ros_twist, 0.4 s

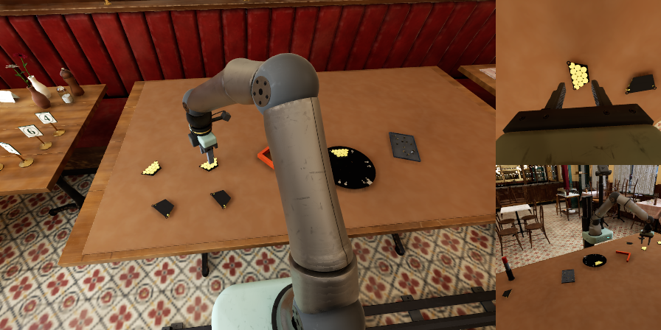R 563 224 57, 0 1 -100, -89 -45 0, 50. Base. Camera 9 141 652, 63 -7 -77, -12 -99 0

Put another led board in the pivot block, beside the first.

twist: {linear: {x: -0.001, y: -0.006, z: -0.001}, angular: {x: 0.00, y: 0.00, z: 0.06}}
gripper: {position: 0.050}
cmd_vel: {linear: {x: 0.000, y: 0.000}, angular: {z: 0.000}}
